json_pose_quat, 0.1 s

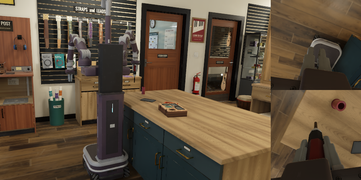R 332 -479 284, 0 1 -100, -73 -68 -1, 32. L 461 259 172, 0 1 -100, 17 -99 -1, 11. Base. Camera -2008 666 554, 88 -44 -19, -44 -90 3
{"right": {"position": [0.332, -0.479, 0.284], "rotation": [0.006, -0.916, 0.400, 0.000], "gripper": 0.032}, "left": {"position": [0.461, 0.259, 0.172], "rotation": [0.003, -0.997, -0.083, 0.000], "gripper": 0.011}, "base": [0.000, 0.000, 0.000]}

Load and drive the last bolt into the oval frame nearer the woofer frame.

{"right": {"position": [0.308, -0.523, 0.285], "rotation": [0.001, -0.892, 0.452, -0.001], "gripper": 0.001}}
